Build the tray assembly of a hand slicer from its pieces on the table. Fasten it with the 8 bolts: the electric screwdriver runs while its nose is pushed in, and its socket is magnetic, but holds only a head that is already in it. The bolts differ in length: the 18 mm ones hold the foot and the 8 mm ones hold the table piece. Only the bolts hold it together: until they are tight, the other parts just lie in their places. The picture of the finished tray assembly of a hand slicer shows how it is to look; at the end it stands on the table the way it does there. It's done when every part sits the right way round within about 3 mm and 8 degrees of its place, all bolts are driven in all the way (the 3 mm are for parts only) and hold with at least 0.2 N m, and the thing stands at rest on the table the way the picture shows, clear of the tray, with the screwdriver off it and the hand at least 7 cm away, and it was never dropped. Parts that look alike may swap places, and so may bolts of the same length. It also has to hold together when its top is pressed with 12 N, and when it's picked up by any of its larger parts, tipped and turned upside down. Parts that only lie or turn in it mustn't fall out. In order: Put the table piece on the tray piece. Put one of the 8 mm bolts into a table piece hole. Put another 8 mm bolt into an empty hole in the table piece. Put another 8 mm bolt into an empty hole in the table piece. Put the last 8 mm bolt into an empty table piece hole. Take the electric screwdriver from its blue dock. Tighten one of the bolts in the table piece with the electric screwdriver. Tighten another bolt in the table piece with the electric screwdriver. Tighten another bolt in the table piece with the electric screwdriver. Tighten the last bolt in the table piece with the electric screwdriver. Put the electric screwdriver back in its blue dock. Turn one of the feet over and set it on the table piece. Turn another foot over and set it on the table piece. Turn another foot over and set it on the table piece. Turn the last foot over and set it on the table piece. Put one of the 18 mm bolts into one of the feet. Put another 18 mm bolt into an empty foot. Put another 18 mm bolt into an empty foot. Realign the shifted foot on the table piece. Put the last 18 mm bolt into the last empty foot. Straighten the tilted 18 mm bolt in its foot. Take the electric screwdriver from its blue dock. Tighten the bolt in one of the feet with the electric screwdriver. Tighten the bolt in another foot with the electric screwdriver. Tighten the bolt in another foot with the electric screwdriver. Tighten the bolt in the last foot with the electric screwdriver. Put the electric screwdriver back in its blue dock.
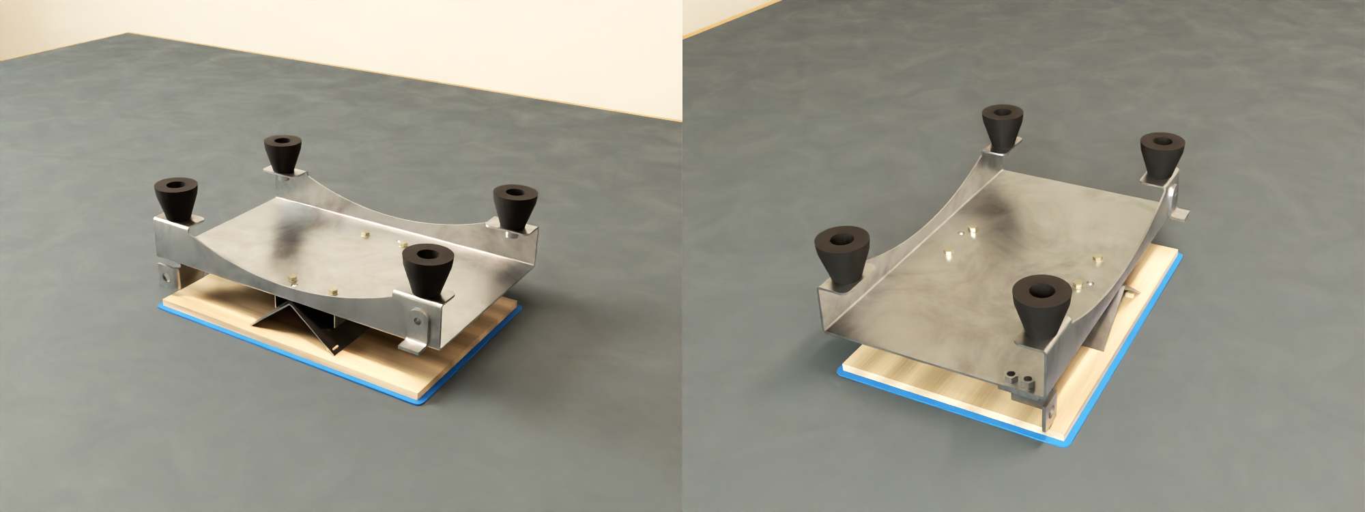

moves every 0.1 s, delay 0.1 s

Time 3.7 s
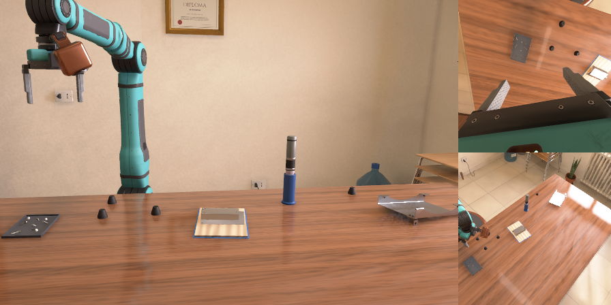C512 R388518496500600501581500559110

R500499502
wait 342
B500501500
B503507500
R501498501 B509519500
B515532500
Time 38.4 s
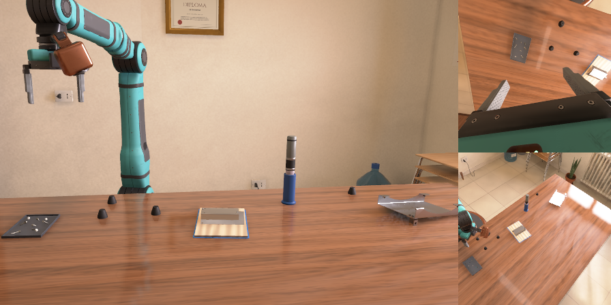C512 R389518497500600501581500559110

B521543501
B524552501
B527557501
B528560501
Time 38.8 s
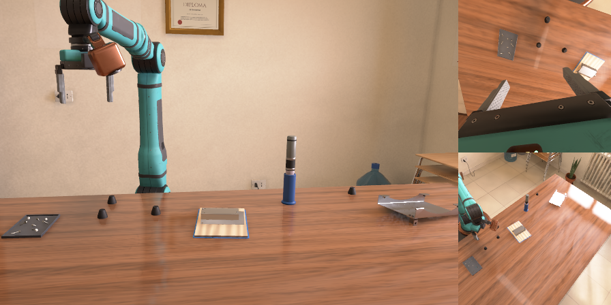C512 R410518500500600501580500559110

B527558501
B525554501
B522546501
B517537501
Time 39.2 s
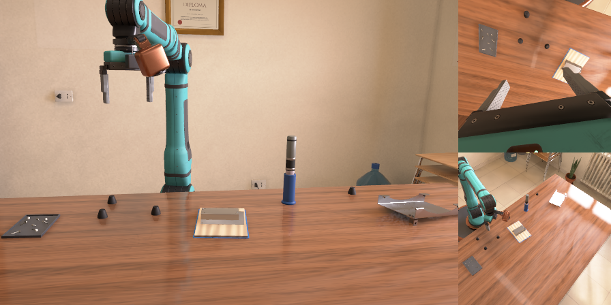C512 R435518505500600501580500560110

B511525500
B505512500
hold
hold
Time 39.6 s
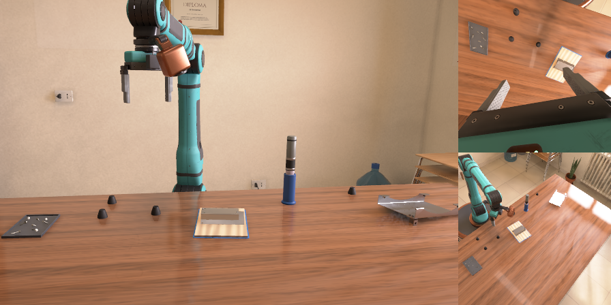C512 R445518508499600501580500560110

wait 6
R500499502
hold
hold
hold
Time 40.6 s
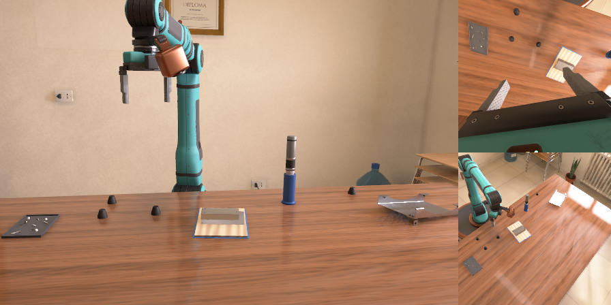C512 R445518507500600501580500560110

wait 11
R501499501500500500460
R504500502500499500460
R508501502500498500460
R519504502500496500460
R530508502500494500460
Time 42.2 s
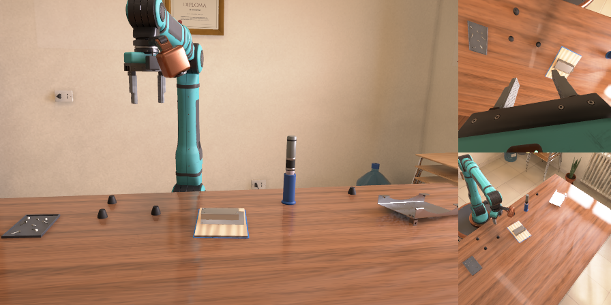C512 R446519507500600501580500560060

R543512501500492500479
R552515499500490501500
R557517499500488501500
R559518499501488500500
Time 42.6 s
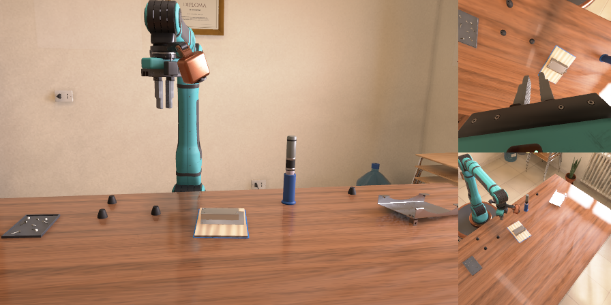C512 R459522508499600501574500567018

R561518500501488500500
R563519499501488500500
R565519499500487500500
R566519501500487500500
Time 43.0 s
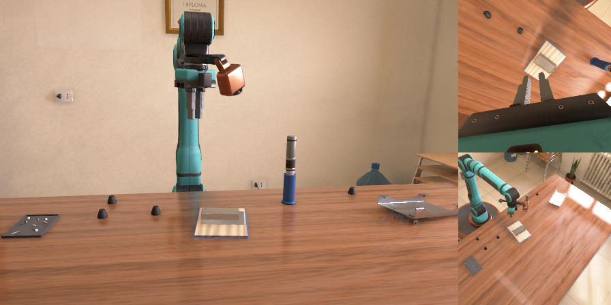C512 R480529507497600502563500577018

R564519502500487500500
R562519501500488500500
R561519500500488500500
R561518500500488499500
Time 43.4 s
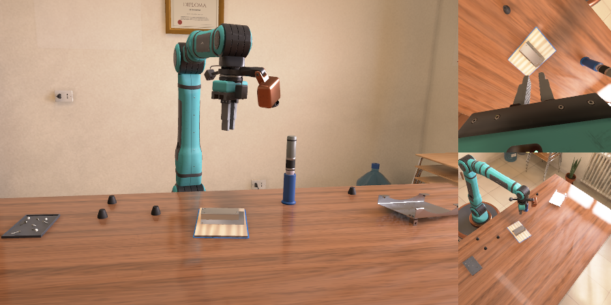C512 R502537507496600502550501586018

R561517500501487500500
R560516500501487500500
R560516499500488500500
R560517498500488500500
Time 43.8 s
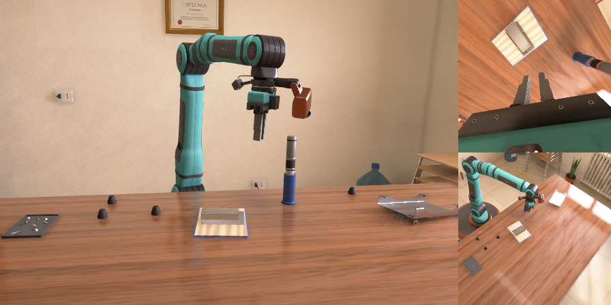C512 R524543507494600502536500593018

R561519498500488500500
R562521497500487500500
R563521498500487500500
R562519500500488500500
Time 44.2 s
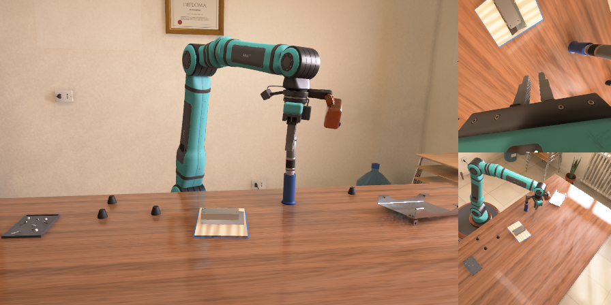C512 R545550506493600501522500598018

R561519501500488500500
R560519501500488500500
R560520501500487500500
R560520500500488500500
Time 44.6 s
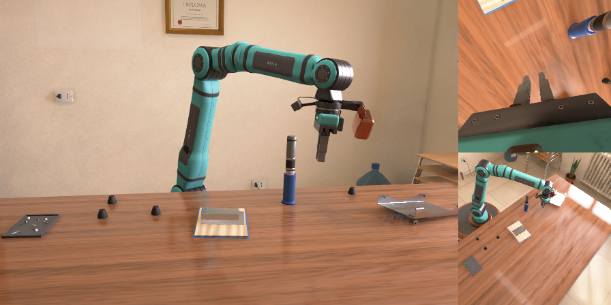C512 R567557507492600500507500600018

R561519499500488500500
R562518498500488500500
R563518498500487500500
R563519498500487500500
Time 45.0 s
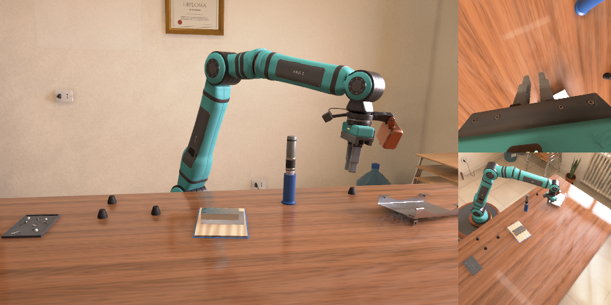C512 R589564506492600499492500600018

R563518499500488500500
R561517500500488500500
R560516501500488500500
R560516502499487500500
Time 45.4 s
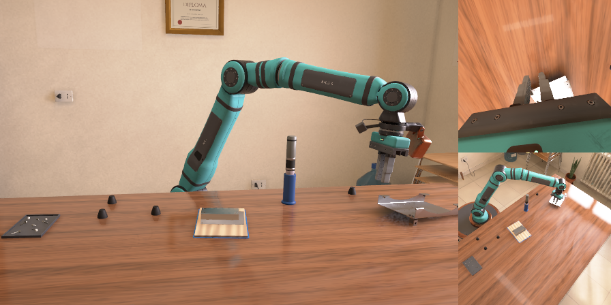C512 R608570506491600498479500598018

R560516501499488500500
R560517499499488501500
R551521498500490501500
R540527499500492500500
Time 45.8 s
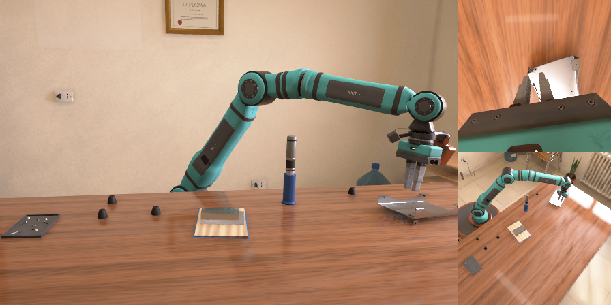C512 R633577507491599496463500593018

R524526500500495499500
R511520501
R502512500
R499505500
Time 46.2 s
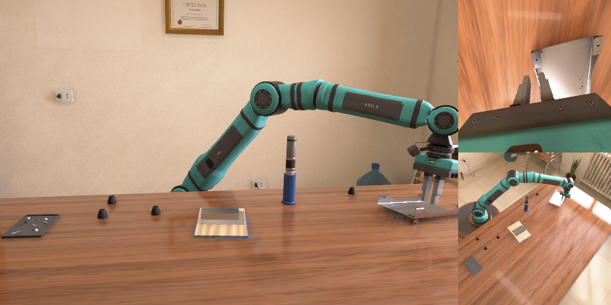C512 R644586506490599495456500590018

hold
hold
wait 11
R498501501
R497506502
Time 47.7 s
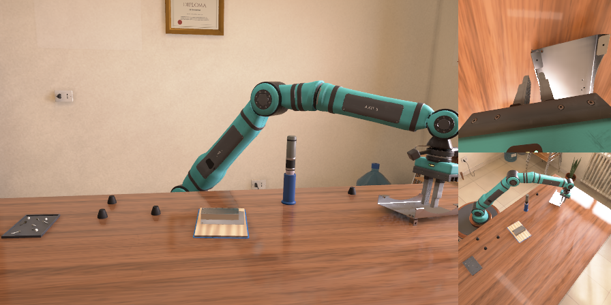C512 R644588506491599495456500590018

R496512502
R495517501
R495517500
R495514499
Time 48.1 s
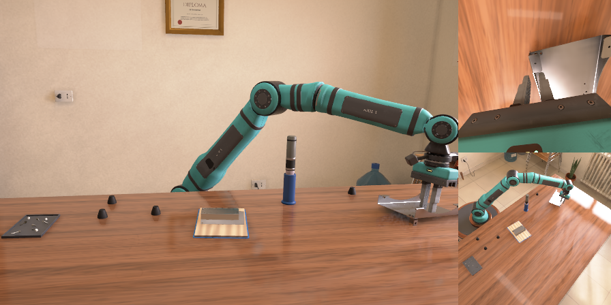C512 R643593507491599495456500590018

R496508500
R496505500
R497503500
R497502500
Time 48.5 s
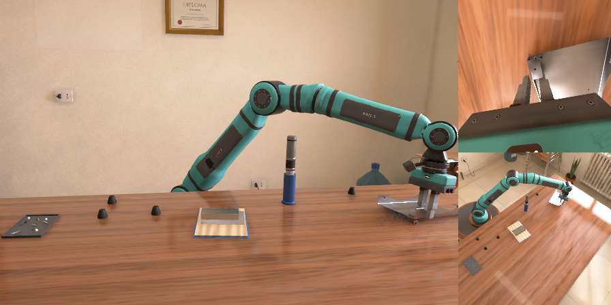C512 R642597507491599495456500590018

hold
hold
R498500501500500500482
hold
hold
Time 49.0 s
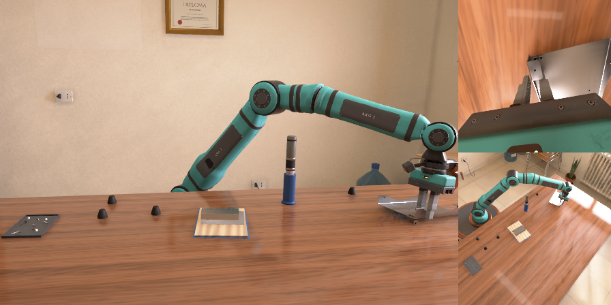C512 R642597507491599495456501590017

hold
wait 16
R499500500
R499498499
R499494499
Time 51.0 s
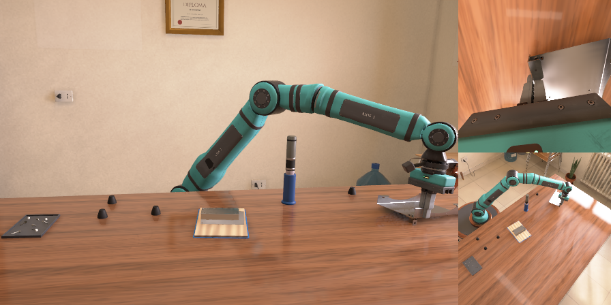C512 R642597507491599496456500590002

R498487498
R498480499
R499473500
R500470502
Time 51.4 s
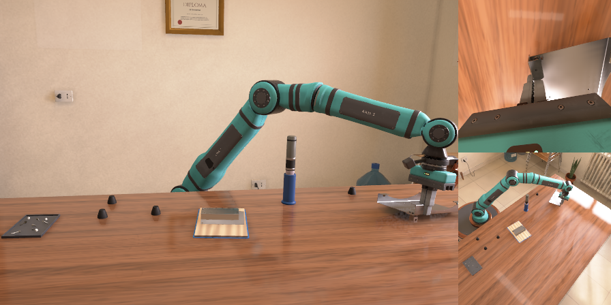C512 R641594506490599494456501590002

R499471501
R498475500
R498482500
R499488500
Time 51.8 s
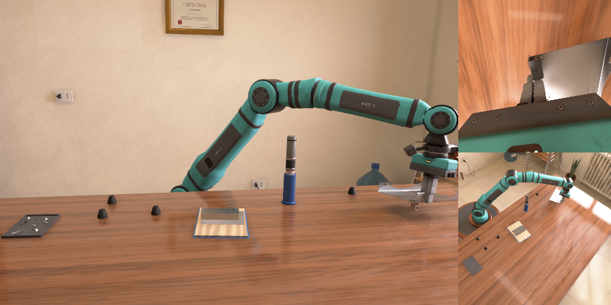C512 R642585506490599494456501590002

hold
R500496501502500500500
hold
hold
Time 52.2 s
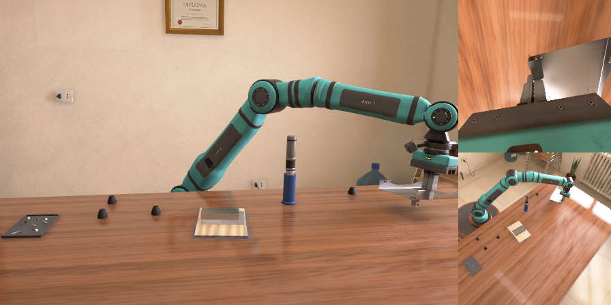C512 R642583506490599494456501590002

hold
hold
hold
R499497501502500499500
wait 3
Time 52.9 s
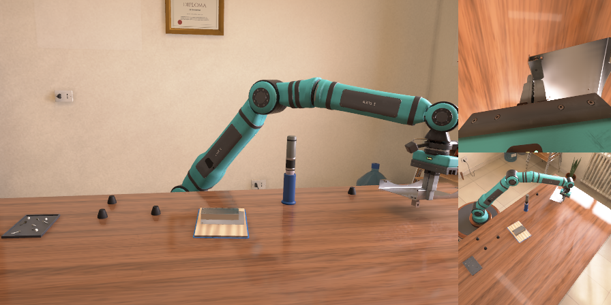C512 R642583506490599495456500590002

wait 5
R498495501
R498492501
R493490499501498499500
R486489496501497499500
R475492491501494499500
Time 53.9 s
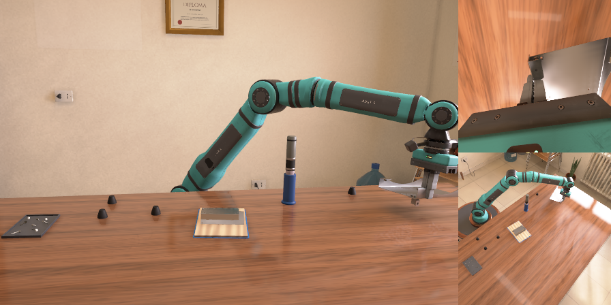C512 R642582506490599495455500590002

R467494487502493499500
R457496483502490499500
R450496480502489498500
R445494478502487498500
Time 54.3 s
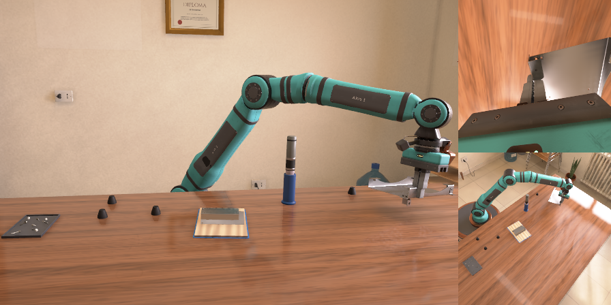C512 R631581502491599495447500585002

R442494476502486499500
R442496476502485499500
R442497477502485499500
R441498480503486499500
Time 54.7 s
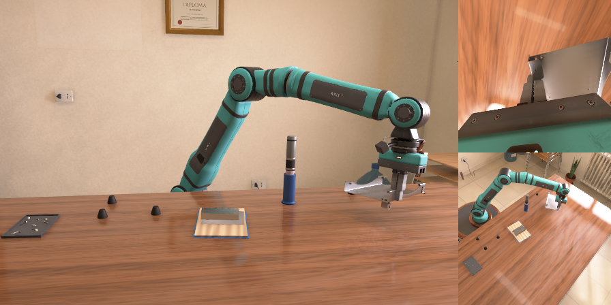C512 R612580493494600495433500574002

R439499482503486500500
R437498485503486500500
R437497487502485500500
R435495490502485499500
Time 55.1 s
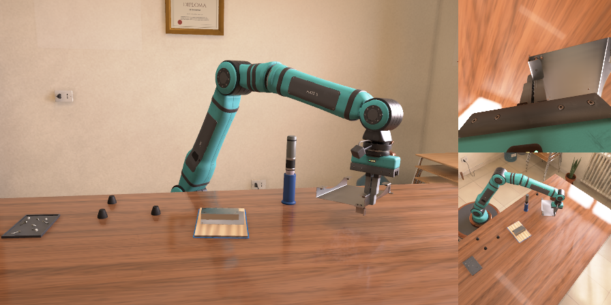C512 R591581486496600496421499561002

R434496492502485500500
R432496494503485500500
R433496497503486501500
R435495501503486501500
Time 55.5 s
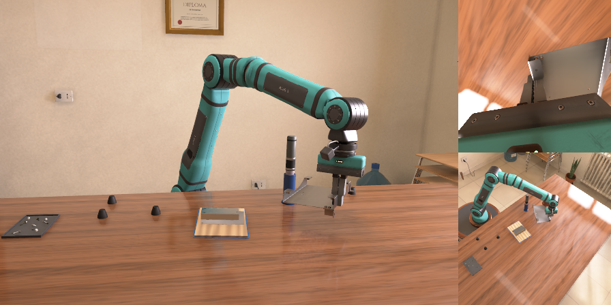C512 R571580482498600496412500547002

R437494505502486501500
R437494508502485500500
R435495510502486500500
R434496511503486501500
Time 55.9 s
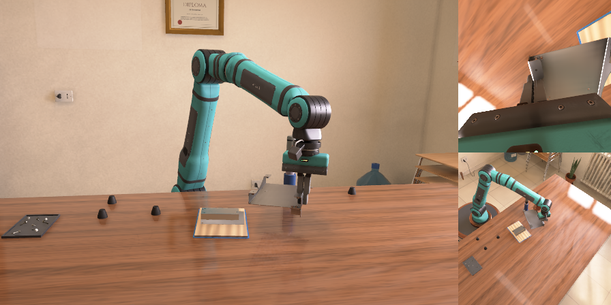C512 R546579482499600497404499527002

R435496511503486502500
R439497509503486502500
R444498506502488501500
R457507504502491501500
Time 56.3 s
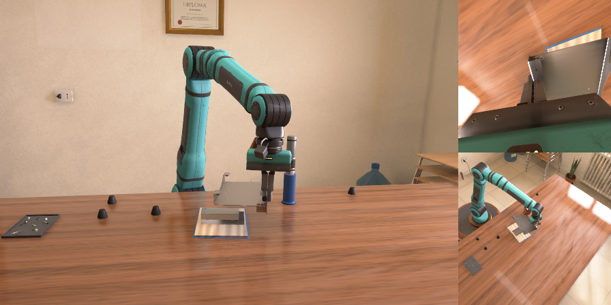C512 R523579485499600499400499509002

R471516503502494502500
R486522502
R495522502501499502500
R500516502
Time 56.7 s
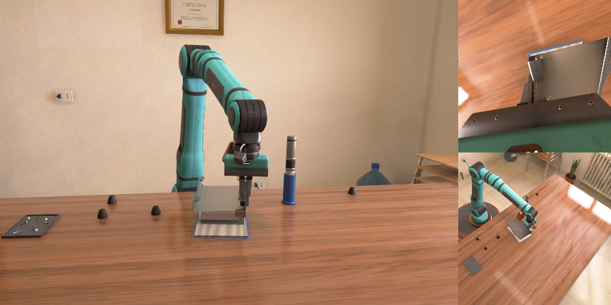C512 R511584486499600500400499499002

R501511502
R501506502
R500503501
R500500502
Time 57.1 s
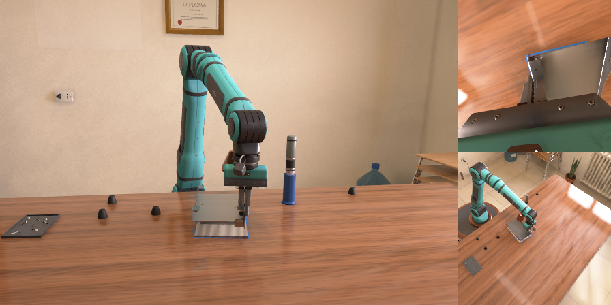C512 R511590486499600500400499499002

hold
R500498502501500502500
hold
hold
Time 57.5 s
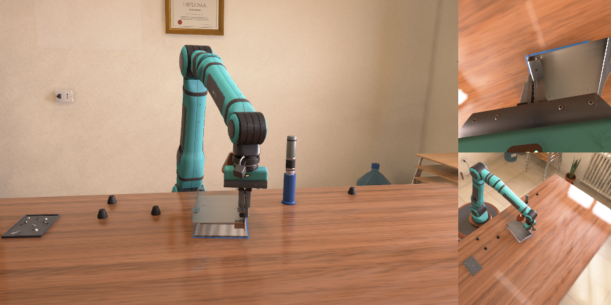C512 R511590486498600500400498499002

hold
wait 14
R501498502
R501500502501500502500
R501502502
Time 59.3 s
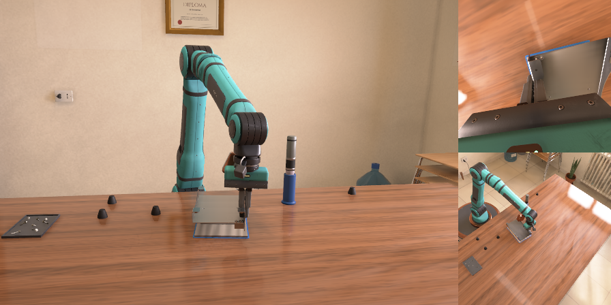C512 R511590486498600500400498499002

R500503502
R500502502
R500501502
R500500501
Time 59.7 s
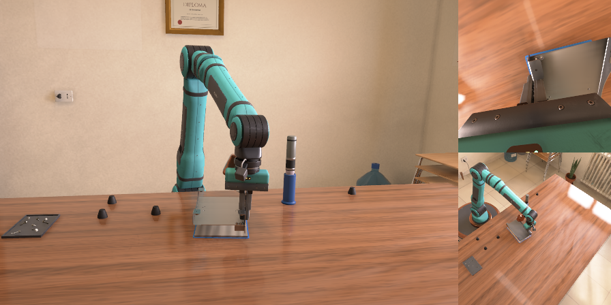C512 R511592486497600500400497499002

R500500501
R500500501
hold
R500499502
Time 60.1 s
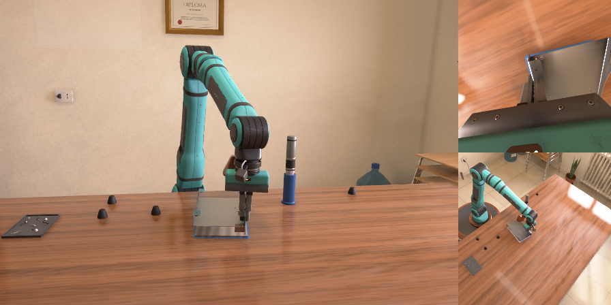C512 R512593486497600500400497499002

R500500502
hold
hold
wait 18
R499497502
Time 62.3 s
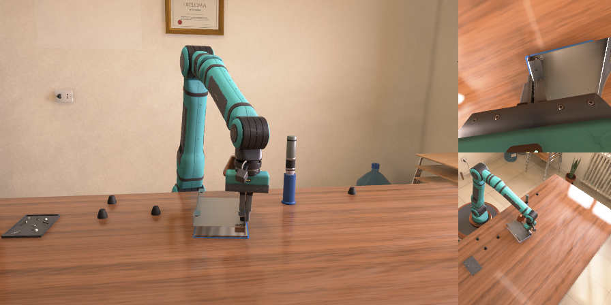C512 R512593486497600501400497499002

R499495502
R500494502
R500494502
hold
hold
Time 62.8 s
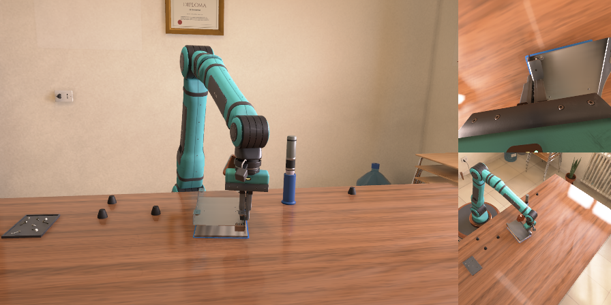C512 R512592487497600500400497499002

R500498501
R500499501
hold
R499499502
R499499502
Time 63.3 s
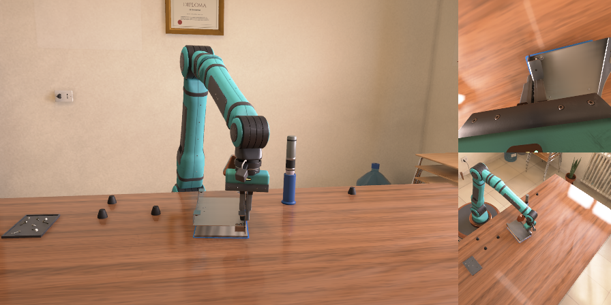C512 R512593486497600500400497499002

hold
R500499501
hold
R500499501
R500499501
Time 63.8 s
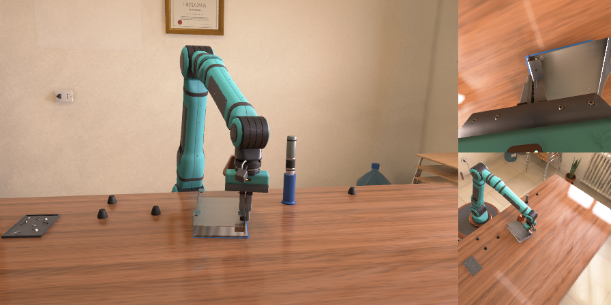C512 R512593486497600501400497499002

hold
hold
hold
hold
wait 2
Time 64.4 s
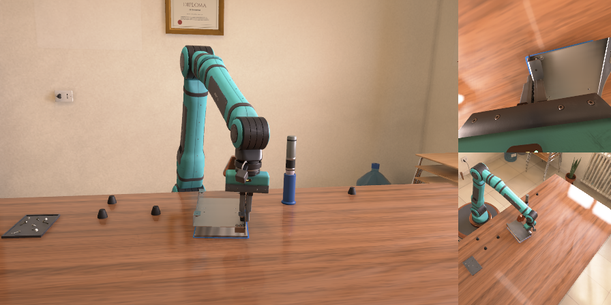C512 R512593486496600500400496499002

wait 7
R500499502500500499514
R500499502500500499510
hold
hold
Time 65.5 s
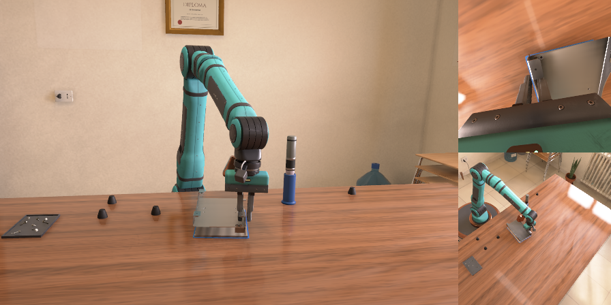C512 R512593487498600500400498499012

hold
R499498501
R499497501
hold
hold
